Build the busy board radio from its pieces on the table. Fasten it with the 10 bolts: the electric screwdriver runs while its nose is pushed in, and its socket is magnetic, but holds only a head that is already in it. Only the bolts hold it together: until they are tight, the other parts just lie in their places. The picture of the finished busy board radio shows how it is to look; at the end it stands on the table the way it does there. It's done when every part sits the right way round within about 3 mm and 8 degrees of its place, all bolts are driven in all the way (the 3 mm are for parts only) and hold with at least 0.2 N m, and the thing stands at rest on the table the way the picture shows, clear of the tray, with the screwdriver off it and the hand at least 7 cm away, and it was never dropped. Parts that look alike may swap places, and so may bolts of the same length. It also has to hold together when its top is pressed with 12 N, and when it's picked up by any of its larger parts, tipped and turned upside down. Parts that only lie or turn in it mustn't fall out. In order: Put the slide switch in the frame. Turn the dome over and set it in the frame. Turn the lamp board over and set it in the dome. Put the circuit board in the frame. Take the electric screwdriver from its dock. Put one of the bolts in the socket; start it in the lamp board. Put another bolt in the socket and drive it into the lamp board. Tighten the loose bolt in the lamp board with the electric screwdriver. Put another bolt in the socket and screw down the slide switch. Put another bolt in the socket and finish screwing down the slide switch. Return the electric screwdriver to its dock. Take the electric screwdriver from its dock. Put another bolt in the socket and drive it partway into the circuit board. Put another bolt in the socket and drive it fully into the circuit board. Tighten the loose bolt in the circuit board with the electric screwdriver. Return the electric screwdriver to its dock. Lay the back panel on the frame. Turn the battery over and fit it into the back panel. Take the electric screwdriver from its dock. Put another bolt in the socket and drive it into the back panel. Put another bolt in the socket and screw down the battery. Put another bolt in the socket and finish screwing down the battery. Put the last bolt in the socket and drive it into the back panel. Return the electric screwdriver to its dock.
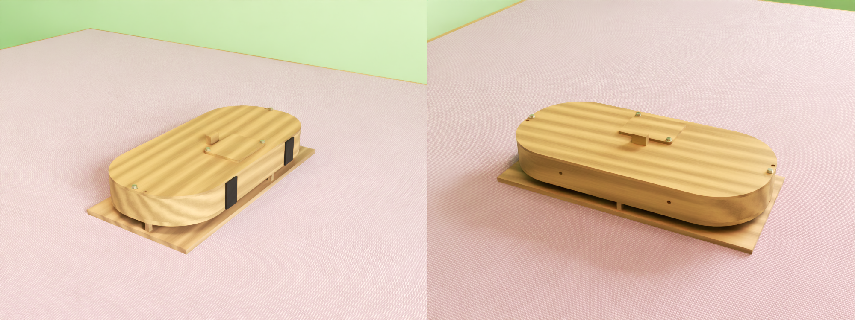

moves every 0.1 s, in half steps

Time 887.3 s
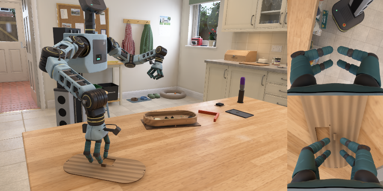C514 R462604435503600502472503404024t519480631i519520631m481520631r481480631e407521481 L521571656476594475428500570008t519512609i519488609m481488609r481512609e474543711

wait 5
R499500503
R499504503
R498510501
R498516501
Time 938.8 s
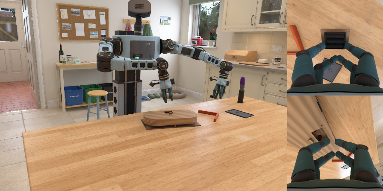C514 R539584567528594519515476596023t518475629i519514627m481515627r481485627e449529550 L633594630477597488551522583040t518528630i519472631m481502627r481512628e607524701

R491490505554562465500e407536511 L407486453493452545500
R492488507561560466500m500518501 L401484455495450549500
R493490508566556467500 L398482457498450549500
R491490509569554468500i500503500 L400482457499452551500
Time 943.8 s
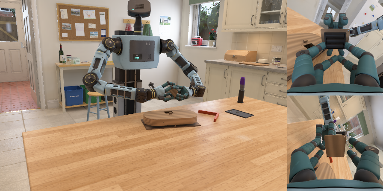C514 R546575583586499550525414455066t519459630i519541631m481541631r481459631e426562573 L550581588414500448455449574040t518528630i519472631m481501627r481511628e593557688

R517498514t500503501i500499500m500498500r500501500
R512500509t500506501i500495500m500495500r500505500 Lt500477493
Rt499505501
Rt499505500i500495500m500495500r500505500
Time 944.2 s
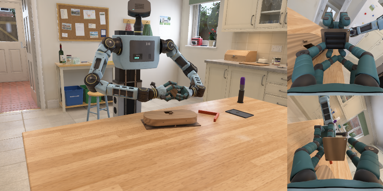C514 R549574584586499551525414456057t519466631i519539631m481539631r481462631e428562573 L549581588414500449456450574040t518528631i519472631m481501627r481511628e593557688

Rt500505500i500495500m500495500r500505500
Rt500505500i500495500m500495500r500505500
Rt500505500i500495500m500495500r500505500
Rt500505500i500495500m500495500r500505500
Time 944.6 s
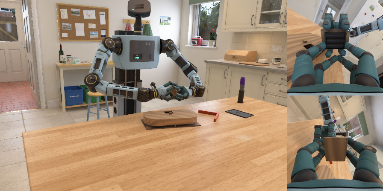C514 R549575584587499550524413456044t519472631i519533631m481533631r481468631e428562573 L549581587414500448456449574040t518528630i519472631m481501627r481511628e593557688

Rt500505500i500495500m500495500r500505500
Rt500505500i500495500m500495500r500505500
Rt500499500i500495500m500495500r500505500
Ri500500499m500500501r500505500
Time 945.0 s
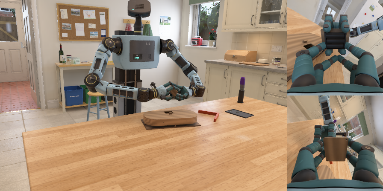C514 R549575584587499550524413456038t519475631i519529631m481528631r481473631e428562573 L549581587414500448456449574040t518528630i519472631m481501627r481511628e593557688

Ri500501500m500501500r500505500
Rt500504499i500496499m500496499r500504499
Rt500510498i500487498m500487497r500512497
Rt500514496i500479494m500479494r500519493
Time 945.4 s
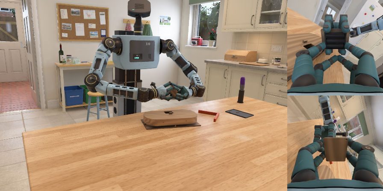C514 R549575585587499550524413456036t519475631i519528631m481528631r481475631e428562573 L549581587414500448456449574040t518528631i519472631m481501627r481511628e593557688

Rt500514496i500479494m500479494r500520493
Rt500513496
Rm500481494
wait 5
Lt500488498i500520494m500512493r500487494
Lt500499500i500499500m500501500r500501500
Lt500502500i500498500m500498500r500502500
Lt500504500i500496500m500496500r500504500
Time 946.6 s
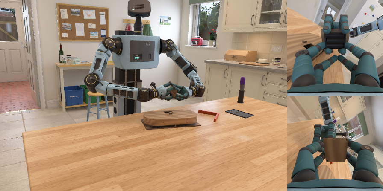C514 R549575585587499550524413456033t519477630i519526631m481526631r481476631e428562573 L549581587414500448456449574044t518530631i519470631m481500628r481514629e593557688

Lt500510500i500491500m500482502r500515501
Lt500516500i500484500m500465503r500522502
Lt500510500i500490500m500466503r500521502
Lt500502500i500497500
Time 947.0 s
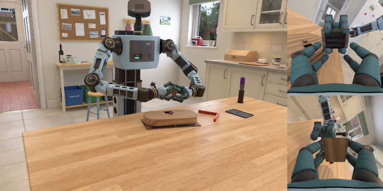C514 R549575584587499550524413456033t519477630i519526631m481526631r481476631e428562573 L549581587414500448456449574070t518544631i519458631m481470631r481533631e593557688

Lt500496500m500487500r500507500
Li500503500r500504500
hold
Lm500498500
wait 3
L502500503
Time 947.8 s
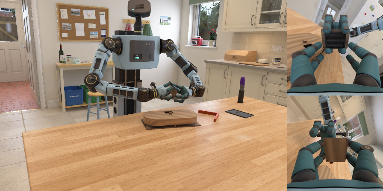C514 R549575584587499550524413456033t519477630i519526631m481526631r481476631e428562573 L549581587414500448456449574063t518539631i519461631m481461631r481539631e593557688

L508500507
L519500513
L531502519
L545502527e503494517
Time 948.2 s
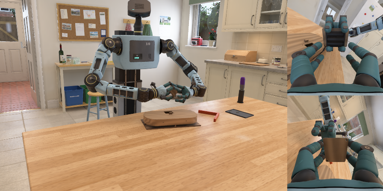C514 R549575584587499550524413456033t519477630i519526631m481526631r481476631e428562573 L552581589414500448455449574063t518539631i519461631m481461631r481539631e594556689

L555500533499500494500
R500498500497500504500 L563494538499502487500
R500496500495500507500 L565490539497506474500
R500496500492500514500 L569486537495512459500
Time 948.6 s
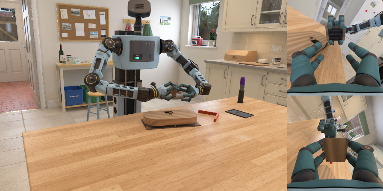C514 R549575584587501550526413457033t519477630i519526631m481526631r481476631e428562572 L563581595414506449453453574063t518539631i519461631m481461631r481539631e596552694

R498496501488500520500 L568484535494518444500
R498494501485500527500 L569480533495522430500
R498494501480500534500r500518494 L568480531494528423500
R498490501477500541500 L564478533494534421500
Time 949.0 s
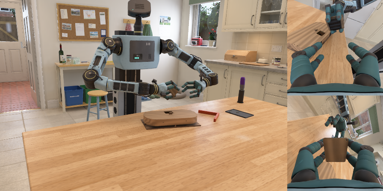C514 R549574584586514549536414463033t519477630i519526631m481526631r481476631e427554565 L573579600416531457448471580063t518539631i519461631m481461631r481539631e603540696

R498490501474500544500 L563480531495538422500
R498488501474500547500 L563478531498542423500
R498490501474500547500m500482495e547390441 L562478529502546426500
R498490501473500550500 L563476531505550428500
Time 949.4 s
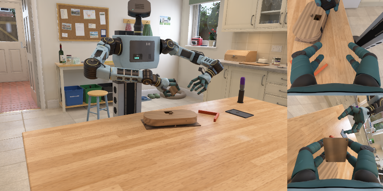C514 R549574585577546544560423477033t519477630i519526631m481525630r481477631e432536553 L587576607433570476463498593063t518539631i519461631m481461631r481539631e607532694

R498492501473500550500 L557476528507550434500
R500492500471500551500 L549478525509546442500e511486471
R501490502471500551500 L536484519509538454500
R501490502470500549500 L524488514507528468500
